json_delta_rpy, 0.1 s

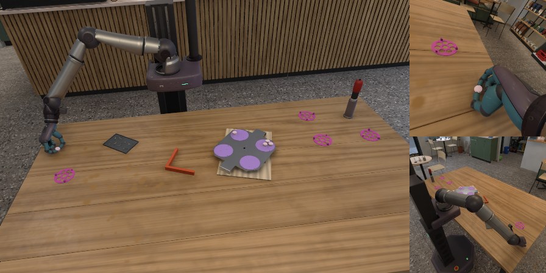R 364 -548 3, 16 26 -95, 83 -56 -1, 7, tips 18 31 107, 18 61 108, 6 44 67, -10 42 59, -22 41 54. Base. Camera 1453 87 877, -78 5 -62, 10 99 -4

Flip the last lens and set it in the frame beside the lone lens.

{"arm": {"position": {"x": 0.2, "y": 0.4, "z": -0.7}, "rotation": {"roll": 2.6, "pitch": -1.8, "yaw": 0.0}, "grip": 0.03}}
